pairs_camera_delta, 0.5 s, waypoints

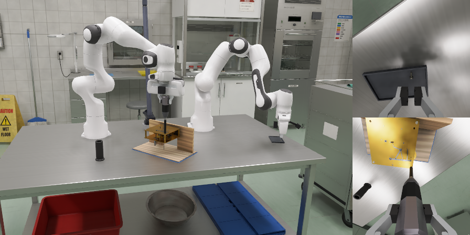R -55 -84 1634, -2 97 25, 89 13 -44, 33. L 656 109 1992, -1 97 26, -24 25 -94, 8. Camera 663, 2 -96 -26

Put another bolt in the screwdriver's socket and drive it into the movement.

R: position x=+0 y=+4 z=+1 grip=-33 | L: position x=+0 y=+0 z=+0 grip=+1
